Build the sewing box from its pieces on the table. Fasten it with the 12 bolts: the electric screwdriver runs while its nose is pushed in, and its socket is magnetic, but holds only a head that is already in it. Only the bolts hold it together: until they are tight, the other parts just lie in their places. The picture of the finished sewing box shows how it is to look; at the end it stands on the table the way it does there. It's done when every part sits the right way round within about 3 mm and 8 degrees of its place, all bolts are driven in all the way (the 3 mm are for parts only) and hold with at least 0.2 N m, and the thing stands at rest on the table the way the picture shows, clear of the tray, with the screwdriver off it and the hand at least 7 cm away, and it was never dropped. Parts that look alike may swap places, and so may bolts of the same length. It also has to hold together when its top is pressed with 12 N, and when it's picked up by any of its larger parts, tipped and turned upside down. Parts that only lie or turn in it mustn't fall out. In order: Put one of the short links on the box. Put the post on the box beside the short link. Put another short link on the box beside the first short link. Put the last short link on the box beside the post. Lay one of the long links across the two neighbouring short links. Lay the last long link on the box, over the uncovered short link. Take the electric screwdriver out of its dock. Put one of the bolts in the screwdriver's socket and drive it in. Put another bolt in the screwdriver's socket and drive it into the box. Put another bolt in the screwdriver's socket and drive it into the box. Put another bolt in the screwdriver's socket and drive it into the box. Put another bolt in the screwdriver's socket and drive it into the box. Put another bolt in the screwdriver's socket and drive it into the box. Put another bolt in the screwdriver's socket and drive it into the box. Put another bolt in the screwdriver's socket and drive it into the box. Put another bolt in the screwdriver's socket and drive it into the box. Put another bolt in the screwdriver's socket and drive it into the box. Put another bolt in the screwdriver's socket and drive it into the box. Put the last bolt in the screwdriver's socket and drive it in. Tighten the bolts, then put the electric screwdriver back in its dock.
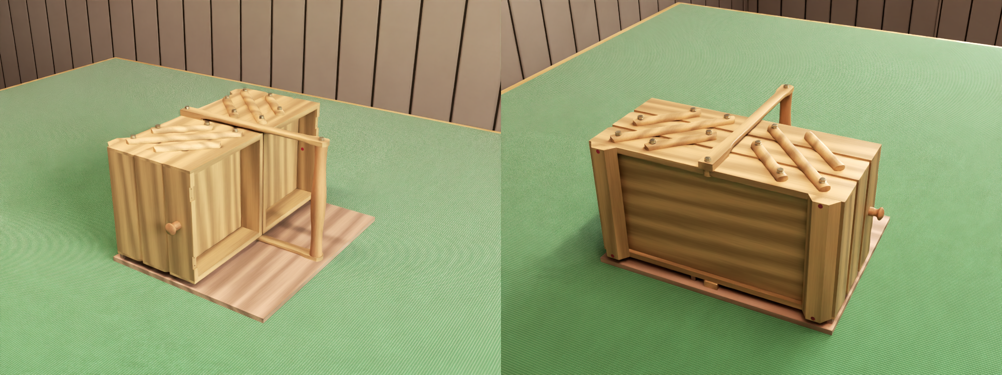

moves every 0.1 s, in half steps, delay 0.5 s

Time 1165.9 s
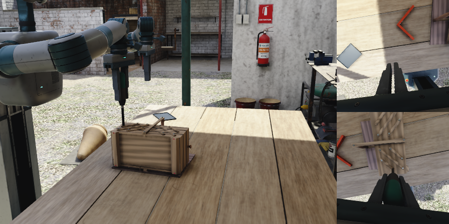C514 R454565582500600500443501418033e428511502 L476563678499600501473501404007e454520756

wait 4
Re510550507
hold
R496494498e506526505
R496470498e497472501
R492460485e480438486
R482462460e458430462
R476478444
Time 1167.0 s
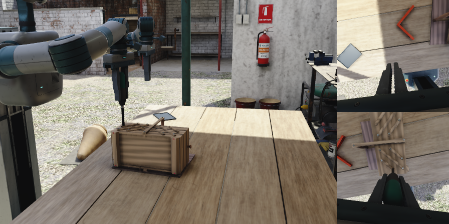C514 R453565582501600500443501418033e428515503 L476563678499600501474501404007e454521756

R475500441
R482512455
R490512475
hold
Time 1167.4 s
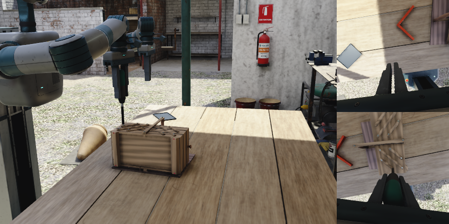C514 R452560579500600500443500418033e426509501 L476563678499600501473500404007e454520756

hold
hold
hold
hold
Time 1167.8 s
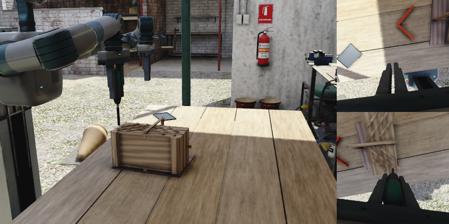C514 R450562572500600501443501418033e420508494 L476563678499600501473501404007e454520756

hold
hold
hold
hold
hold
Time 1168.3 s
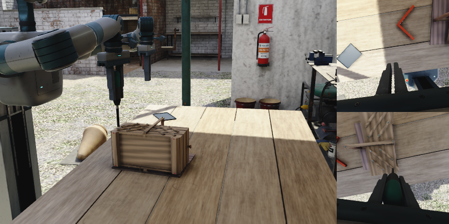C514 R450562572500600501443501418033e420508494 L476563678499600501473501404007e454520756

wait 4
R498500499
R496508498
R497516496
R497518496
R498516499
R498514499
R498510499
R498504499
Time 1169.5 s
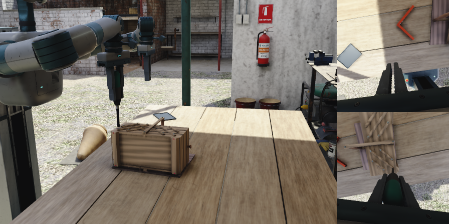C514 R450563572500600500443500418033e420509494 L476563678499600501473501404007e454520756

hold
R496504498
R496506498
hold
